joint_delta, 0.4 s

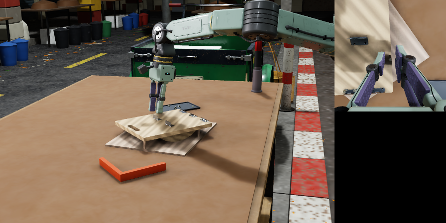R joints -46 107 104 83 80 77 -79, 833 84 64, 11 11 -99, 69 -72 0, 19. Torso joints 609. Base. Camera 386 1511 483, 27 -92 -28, -96 -27 -2

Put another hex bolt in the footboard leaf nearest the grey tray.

R503527525655729498262500 B500500500
